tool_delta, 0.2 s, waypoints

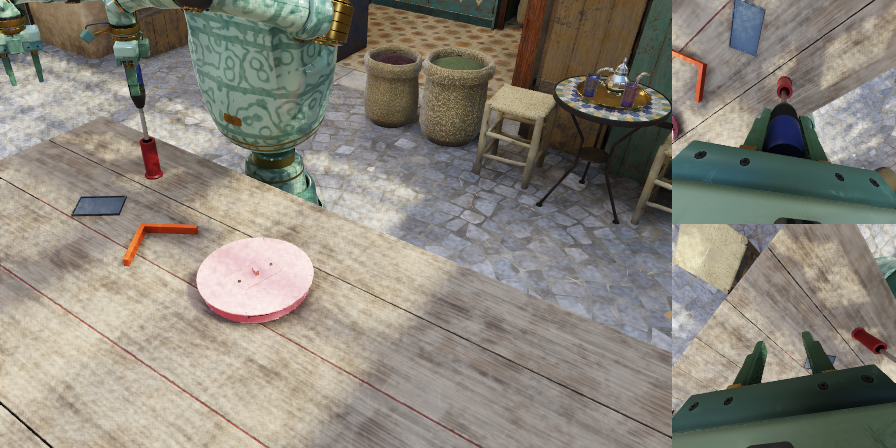R -757 585 1380, -1 100 0, 91 1 41, 50. L -476 586 1338, 0 100 -1, -15 1 99, 37. Base. Camera 836, 1 60 80, 100 -1 0

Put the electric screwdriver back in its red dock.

R499500500500501499500 L501502555499501499463 B500500500
